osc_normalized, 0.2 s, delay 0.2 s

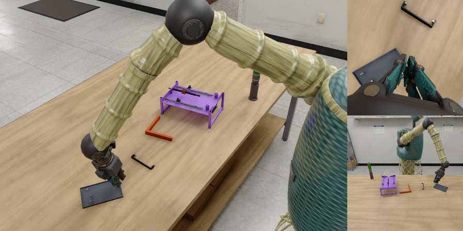R 761 -95 60, -10 -28 -96, -95 31 1, 6. Base. Camera 414 646 946, 14 -78 -61, -99 -15 -3

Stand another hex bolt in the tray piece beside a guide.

[-0.110, -0.154, 0.199, 0.018, 0.022, -0.170, 0.91, 0.000, 0.000, 0.000]
